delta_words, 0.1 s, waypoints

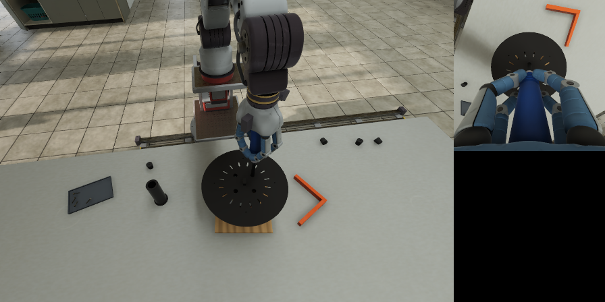R 59 396 313, -1 100 -2, 73 -1 -68, 8, tips 19 -11 145, 18 13 145, -18 6 145, -18 -6 146. Base. Camera 672, -2 78 62, 100 3 0

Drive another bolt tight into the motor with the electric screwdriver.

R down 2 away 1 tipaway 1 close 8t498518490i505472484m505482491r505521488 B500500500
